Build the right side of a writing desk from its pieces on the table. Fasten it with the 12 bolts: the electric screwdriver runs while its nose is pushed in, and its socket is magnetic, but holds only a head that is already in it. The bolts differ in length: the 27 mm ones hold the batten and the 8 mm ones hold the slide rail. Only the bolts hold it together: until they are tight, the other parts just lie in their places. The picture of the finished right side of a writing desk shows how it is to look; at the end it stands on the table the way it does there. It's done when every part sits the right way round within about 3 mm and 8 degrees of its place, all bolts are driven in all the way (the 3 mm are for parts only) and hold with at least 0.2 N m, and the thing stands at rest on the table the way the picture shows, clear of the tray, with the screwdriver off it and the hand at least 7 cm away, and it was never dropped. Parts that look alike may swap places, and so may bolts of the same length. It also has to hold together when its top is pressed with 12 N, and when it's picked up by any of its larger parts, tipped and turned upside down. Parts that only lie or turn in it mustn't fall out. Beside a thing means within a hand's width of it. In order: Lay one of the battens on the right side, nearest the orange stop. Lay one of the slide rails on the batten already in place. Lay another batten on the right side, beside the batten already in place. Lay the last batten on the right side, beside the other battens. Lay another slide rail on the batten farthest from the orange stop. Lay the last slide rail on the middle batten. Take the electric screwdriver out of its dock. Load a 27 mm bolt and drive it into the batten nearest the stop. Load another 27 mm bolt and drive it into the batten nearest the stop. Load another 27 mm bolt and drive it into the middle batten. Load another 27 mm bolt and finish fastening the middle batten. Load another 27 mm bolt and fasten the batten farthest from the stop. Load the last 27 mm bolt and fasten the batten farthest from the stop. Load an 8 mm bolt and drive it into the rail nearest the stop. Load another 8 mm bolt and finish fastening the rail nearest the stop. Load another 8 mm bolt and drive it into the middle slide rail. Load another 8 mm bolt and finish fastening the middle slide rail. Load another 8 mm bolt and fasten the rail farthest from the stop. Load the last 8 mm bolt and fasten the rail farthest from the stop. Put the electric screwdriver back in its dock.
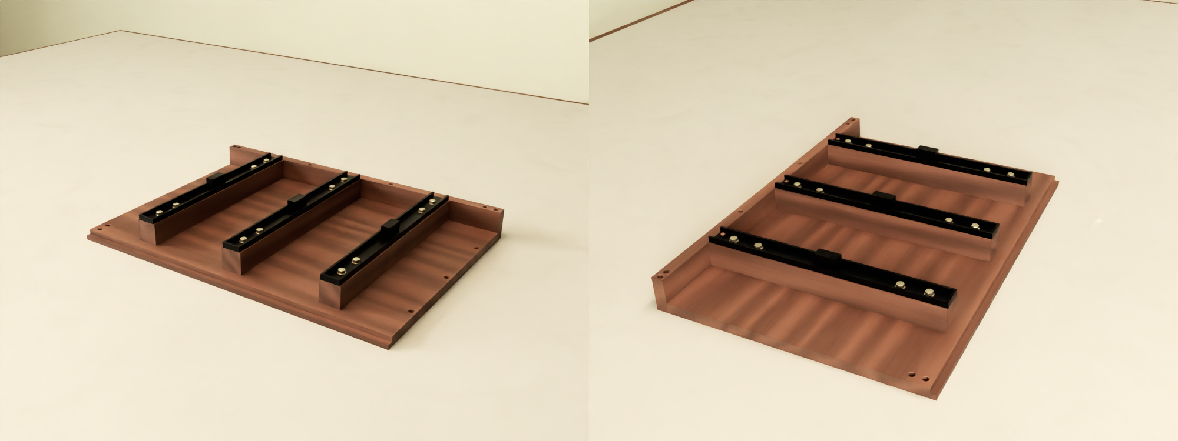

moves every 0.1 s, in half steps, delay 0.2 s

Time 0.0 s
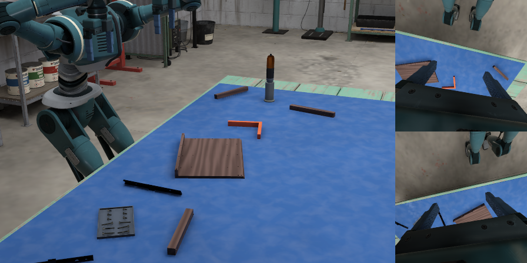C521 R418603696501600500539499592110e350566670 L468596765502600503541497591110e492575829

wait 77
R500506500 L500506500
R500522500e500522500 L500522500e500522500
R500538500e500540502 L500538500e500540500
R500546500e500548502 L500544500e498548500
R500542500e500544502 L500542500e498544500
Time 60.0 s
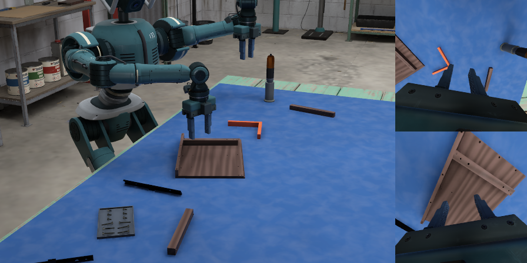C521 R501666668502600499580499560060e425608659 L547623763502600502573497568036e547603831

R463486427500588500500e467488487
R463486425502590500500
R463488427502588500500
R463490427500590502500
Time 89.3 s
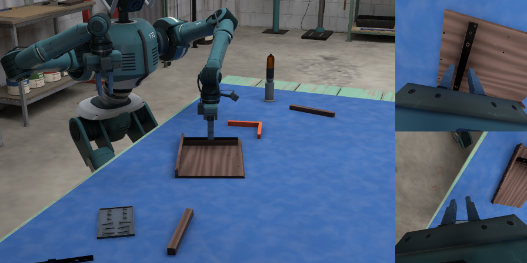C521 R428623653501600499592500540022e360601658 L511675689499600497495496400032e525586753

hold
L500498500
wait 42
L502498500
L502490500
L502480500
L502466502
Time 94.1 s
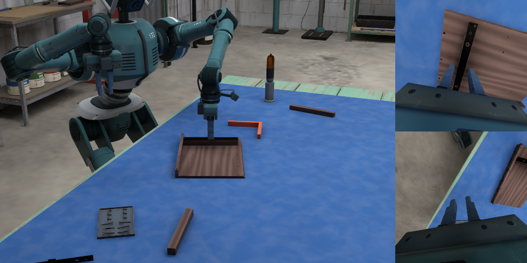C521 R428623653501600499592500540022e360601658 L511675689499600497495496400032e525586754

L507458507500502500528
L522458519500504500500
L540468532502504500500
L560478544502508500500
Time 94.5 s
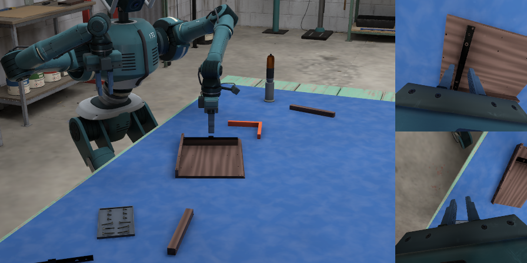C521 R428623652501600499592500540022e360601658 L512668689499600496495496400037e526582756

L573490556500510500500e547502563
L582494561500510498500e553512572
R500500502 L582496563500512498500
L579494559502512500500e541518570
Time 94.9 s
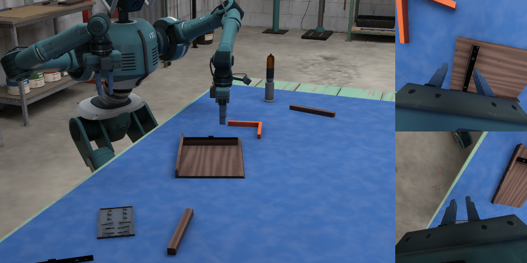C521 R428623652501600499592499540022e360601658 L524663699499600497489497401060e533580767

L581494559502512500500
L579494559500510498500
L578494562500510498500
L577494560502512498500e523526563
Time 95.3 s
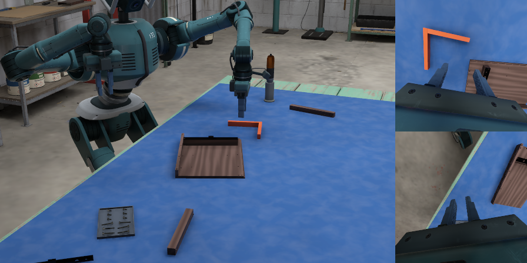C521 R428623653501600499592500540022e360601658 L543662712499600497480497402060e543584783

L581496559502512498500
L581496557500510500500
L579494557500510498500
L579492559502510498500
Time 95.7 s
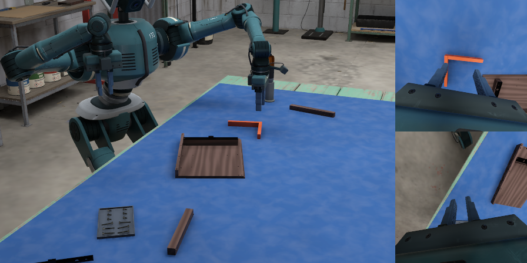C521 R428623653501600499592499540022e360601658 L561660726500600497471497404060e548588797

L577490558502512498500
L577492560500512498500
L580494561500510498500
L580494561500510500500
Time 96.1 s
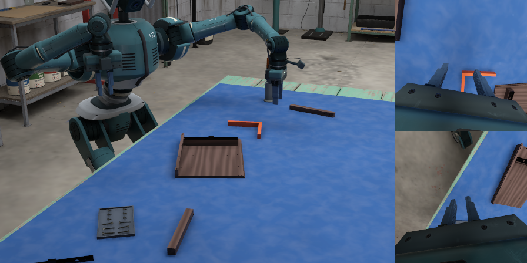C521 R428623653501600499592499540022e360601658 L578659738501600497463498407060e549591806

L579494559500512500500
L579494559502512498500
L579492559502510498500
L582492561500512498500
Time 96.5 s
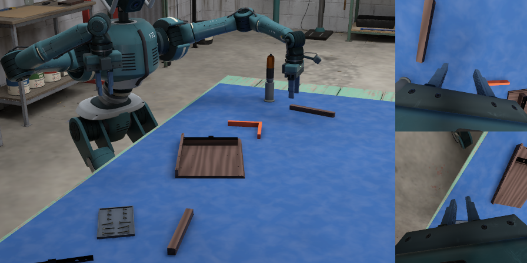C521 R428623653501600499592500540022e360601658 L596657752501600496456497410060e550594811

L579494559500512498500
L570498551500510498500
L557502539502508498500
L537508524
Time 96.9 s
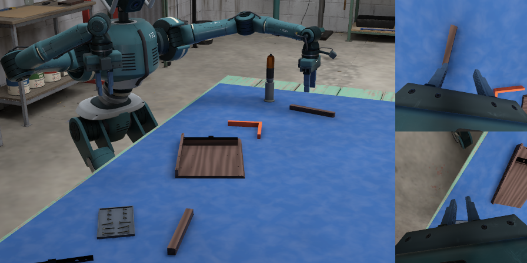C521 R428623653501600499592500540022e360601658 L614656765501600496448497415060e551598809

L518512511500502498500
L509510505500502498500
L504506501
hold
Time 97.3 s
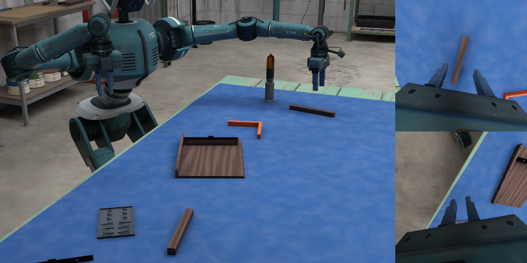C521 R428623653501600499592500540022e360601658 L623657771502600496445498417060e551602802

L500502500
hold
L500500500
hold
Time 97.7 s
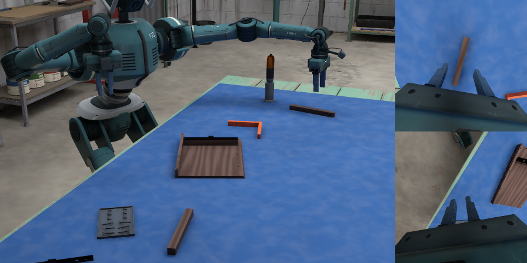C521 R428623653501600499592500540022e360601658 L623658771503600496444498417060e551602801

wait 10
L500504500500500500474
L502514498
L506530497500500498500
L507552495499502494500
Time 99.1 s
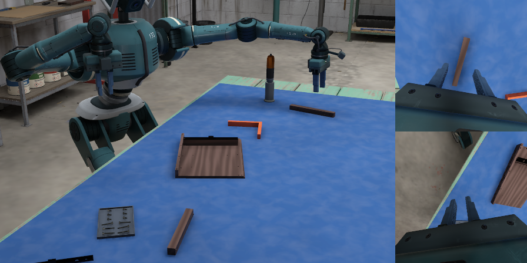C521 R428623653501600499592500540022e360601658 L623659771503600496444499417054e551603801

L509564494499502494500
L507562495499502494500
L503552493
L500534500
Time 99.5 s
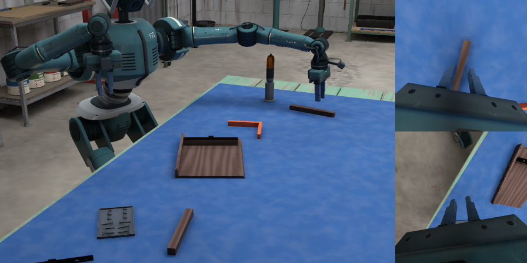C521 R428623653501600499592500540022e360601658 L625670770506600496443500418034e552607801

L500516500498502498500
L502506500
L502500500500500500500
L500500498
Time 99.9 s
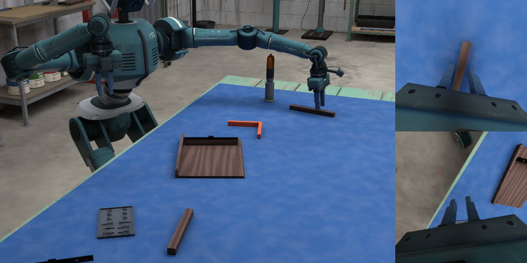C521 R428623653501600499592500540022e360601658 L625677770508600495442500418034e552611802

hold
hold
hold
hold
hold
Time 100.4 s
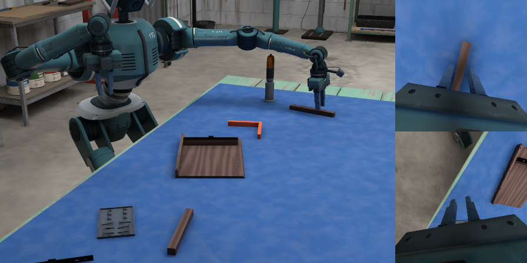C521 R428623653501600499592500540022e360601658 L625677770507600495442500418034e552611801

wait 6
L500504500
L502508500
L502512500
L502516500
L502518498
L502516498
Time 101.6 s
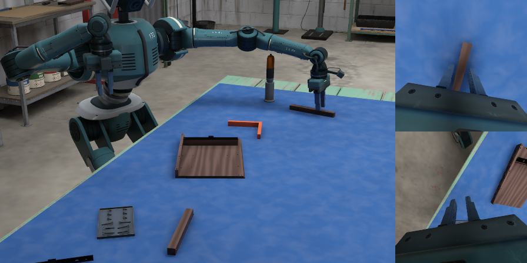C521 R428623653501600499592500540022e360601658 L626678770508600495443500418034e552612800

L502516500
L502514500
L500508500
L500504500
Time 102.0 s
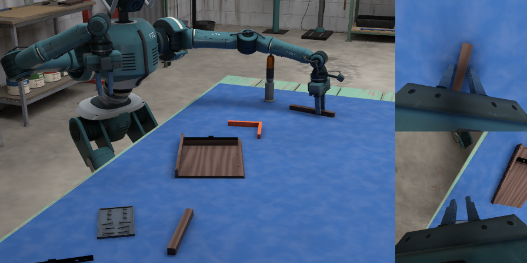C521 R428623653501600499592500540022e360601658 L626682769507600495443500418034e551615798

hold
hold
L500500500500500500466
hold
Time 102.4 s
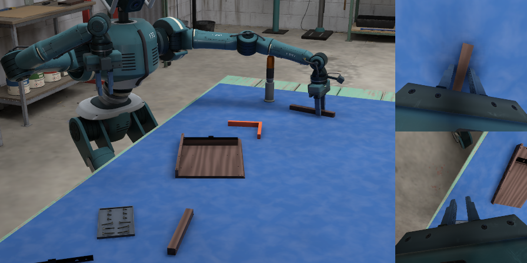C521 R428623653501600499592500540022e360601658 L626683769507600495443500418034e551616798

hold
hold
hold
hold
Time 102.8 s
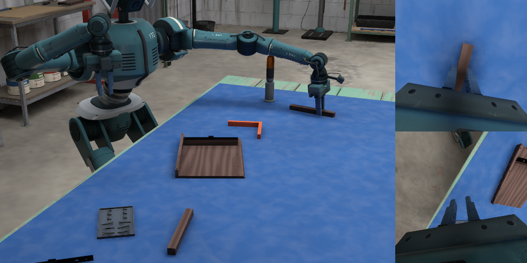C521 R428623653501600499592500540022e360601658 L626683769507600495443500418020e551616798

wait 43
R504500501500498500518 L500498500
R516502507502496498500 L500492500
R531504517506494497500 L500482500
R552506530507490495500 L500466500
R570508539511484492500 L499456496
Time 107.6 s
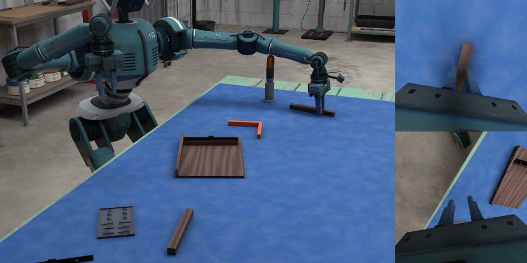C521 R431623654502600500591498542035e361601657 L626682769508600495442500418020e551615798

R583510544512482490500 L490450492496500503500
R591512547514482489500e567492486 L476448480492500503500e500454536
R592514549514480489500 L456450467487498506500
R587512548514480489500 L438452456481496509500
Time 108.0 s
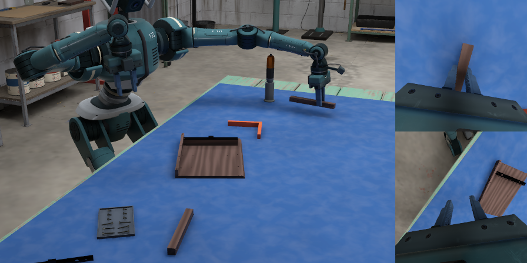C521 R447625663507599509585489552040e372600654 L625672768507600493442498418020e552610801

R587514548514480487500 L428450448480496512500
R586514550512482488500 L424450446478496514500
R588512552512482488500e571504502 L419450445478498512500
R590510551512482486500 L419450445478498512500
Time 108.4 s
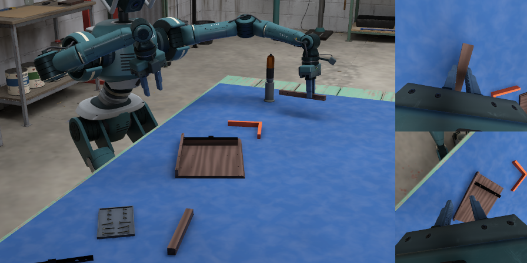C521 R466628673513597521575476562040e388600651 L611662758501598480445484418020e551601813

R592510551511482484500 L421448445476496514500e492486534
R592512549511482484500 L421446445476496514500
R592512549511482484500 L421450443476498512500
R591514547511482484500 L421458441478498512500
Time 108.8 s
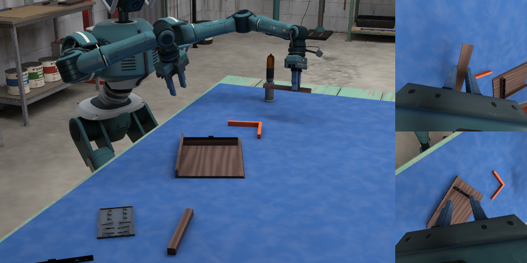C521 R487630685519593532562463569040e404601652 L593651746493593463450465421020e549598822

R589512545511484484500 L421472441478498514500
R587512546511484484500 L418484437478498514500
R581510543509484484500 L418498439478498514500e499504504
R569506535508486486500 L414506438478498514500
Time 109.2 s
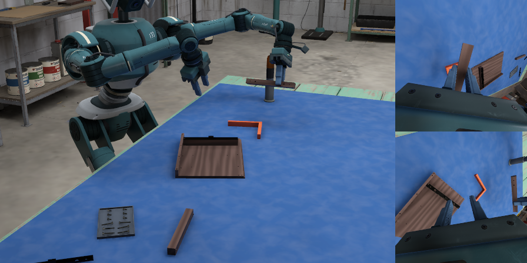C521 R507633695524587544548450573040e421606657 L575643733485584448455448428020e548597827

R546500520507492491500 L414508438478498514500
R524494508503496493500 L414508440478498514500
R508492501 L412506440476498514500
R501492496 L413504442478498514500
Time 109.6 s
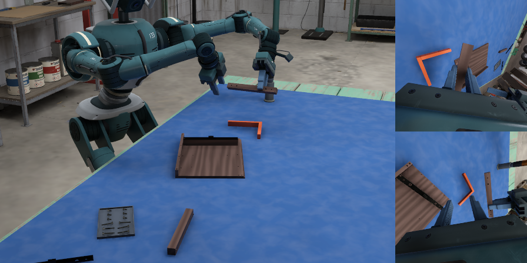C521 R519634702527582551537443573040e433609663 L556644719478573435463432436020e548599826

L419506445480498514500e506500475
L431506451482498511500
L453504465487500508500
L472504480493500505500
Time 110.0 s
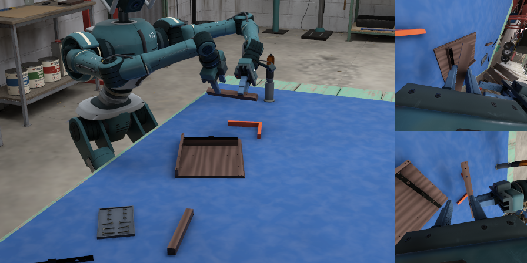C521 R520633701527582551536442573040e434609664 L537646707472559424472420447020e549600822

L486502490
hold
hold
hold
